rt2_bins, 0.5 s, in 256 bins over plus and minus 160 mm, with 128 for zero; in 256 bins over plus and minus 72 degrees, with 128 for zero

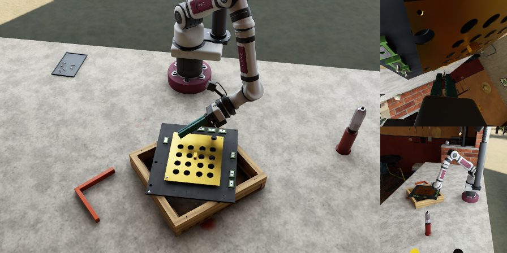R 383 35 112, 39 -79 -47, 87 15 47, 6. Camera 1135 169 966, -67 -10 -73, -15 99 0

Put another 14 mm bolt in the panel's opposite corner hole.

0 103 196 130 107 148 175 255
